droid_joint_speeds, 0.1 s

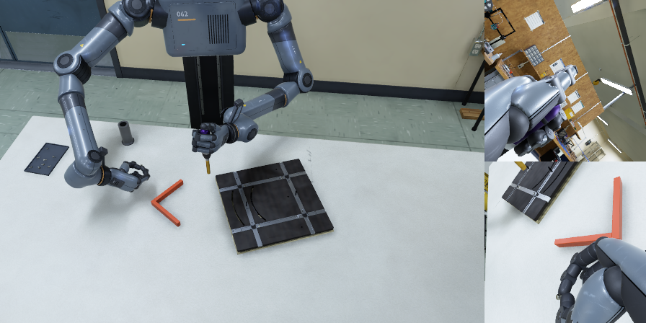R joints 44 57 -57 70 126 -86 -5, 458 -234 69, -86 35 -36, 50 69 -52, 0, tips 17 39 108, 24 50 109, 6 44 68, -13 42 60. L joints 14 27 -43 109 32 11 87, 540 -60 294, 1 -97 26, -98 -7 -20, 0, tips 70 -94 79, 25 -47 84, 6 -36 73, -13 -38 73. Torso joints 657. Base. Camera 1411 43 1087, -69 5 -73, 7 100 0

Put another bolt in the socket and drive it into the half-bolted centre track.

[-0.14, -0.26, 0.17, -0.05, 0.36, 0.39, 0.72, 1.00, 0.000, 0.000, 0.000, 0.000, 0.000, 0.000, 0.000, 0.000, 0.000, 0.000, 0.000, 0.000, -0.15, -0.20, -0.10, 0.16, -0.12, -0.13, -0.15, 1.00, 0.000, 0.000, 0.000, 0.000, 0.000, 0.000, 0.000, 0.000, 0.000, 0.000, 0.000, 0.000, 0.000, 0.000, 0.000, 0.00]
